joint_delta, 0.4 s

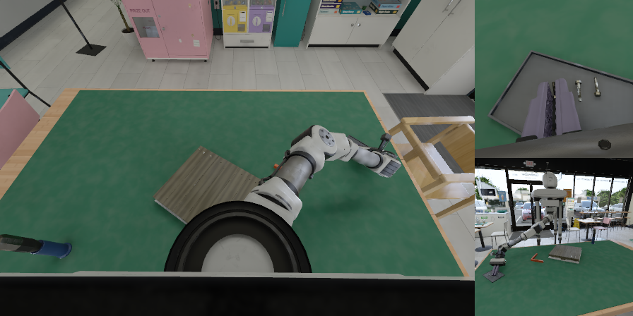R joints 29 77 114 58 150 66 -108, 744 -552 18, 80 -15 -58, -19 -98 0, 6. Torso joints 688. Base. Camera 239 0 705, 53 0 -85, 1 -100 0

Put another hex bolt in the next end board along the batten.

R495508497513497507503494 B500500500
